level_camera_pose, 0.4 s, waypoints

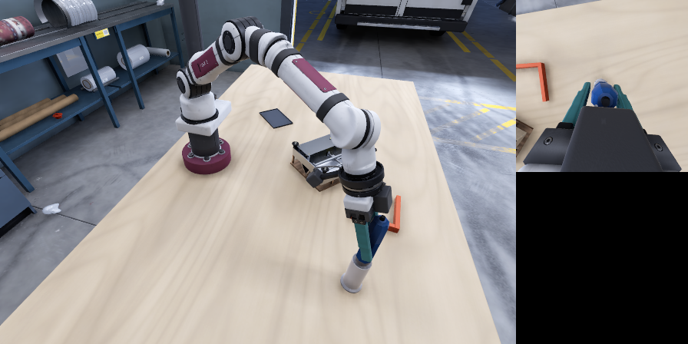R 215 432 279, 30 93 -21, -55 0 -83, 44. Camera 591, 0 66 75, 100 0 0
R554608320530593479445500417044

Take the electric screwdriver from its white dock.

R553608319530593480445499416004
